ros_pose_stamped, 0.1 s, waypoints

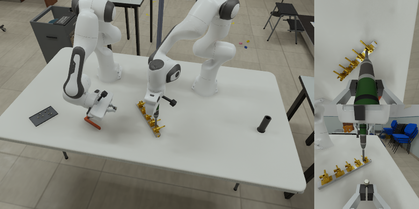R 501 -153 155, 0 97 -23, 100 0 2, 3. L 483 83 202, 0 1 -100, 99 -17 0, 31. Camera 1295 226 1075, -69 -12 -72, -19 98 2
right_pose: {position: {x: 0.5005, y: -0.1526, z: 0.1546}, orientation: {x: -0.551, y: -0.560, z: -0.441, w: 0.433}}
right_gripper: {position: 0.0026}
left_pose: {position: {x: 0.4827, y: 0.0831, z: 0.2020}, orientation: {x: -0.764, y: -0.646, z: -0.001, w: 0.004}}
left_gripper: {position: 0.0314}

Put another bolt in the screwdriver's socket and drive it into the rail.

right_pose: {position: {x: 0.5006, y: -0.1523, z: 0.1552}, orientation: {x: -0.551, y: -0.560, z: -0.443, w: 0.433}}
right_gripper: {position: 0.0000}
left_pose: {position: {x: 0.4831, y: 0.0837, z: 0.2001}, orientation: {x: -0.763, y: -0.646, z: -0.002, w: 0.002}}
left_gripper: {position: 0.0003}
